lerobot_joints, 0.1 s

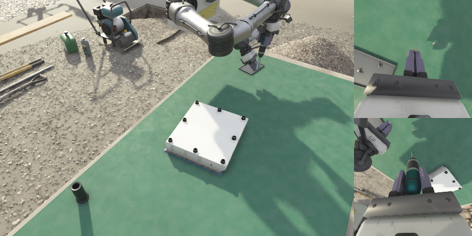R joints 89 32 -78 111 93 -100 18, 463 -98 312, 0 1 -100, 88 -47 0, 31. L joints 76 17 -116 121 22 -92 -56, 424 22 83, 69 1 -72, 9 -99 7, 2. Torso joints 323. Base. Camera 754 -1237 878, -41 58 -70, 82 58 -1
{"right_j1.pos": 88.9, "right_j2.pos": 32.1, "right_j3.pos": -77.9, "right_j4.pos": 111.3, "right_j5.pos": 93.3, "right_j6.pos": -100.4, "right_j7.pos": 17.8, "right_grip.pos": 33, "left_j1.pos": 76.2, "left_j2.pos": 16.5, "left_j3.pos": -116.2, "left_j4.pos": 121.0, "left_j5.pos": 22.2, "left_j6.pos": -92.4, "left_j7.pos": -55.9, "left_grip.pos": 2, "t1.pos": 322.8, "forward.pos": 0.0, "left.pos": 0.0, "turn_left.pos": 0.0}

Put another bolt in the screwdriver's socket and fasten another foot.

{"right_j1.pos": 88.8, "right_j2.pos": 30.5, "right_j3.pos": -77.8, "right_j4.pos": 109.7, "right_j5.pos": 93.0, "right_j6.pos": -100.6, "right_j7.pos": 10.0, "right_grip.pos": 0, "left_j1.pos": 77.9, "left_j2.pos": 15.2, "left_j3.pos": -119.3, "left_j4.pos": 120.1, "left_j5.pos": 15.5, "left_j6.pos": -90.2, "left_j7.pos": -58.3, "left_grip.pos": 0, "t1.pos": 322.9, "forward.pos": -0.1, "left.pos": 0.0, "turn_left.pos": 0.0}
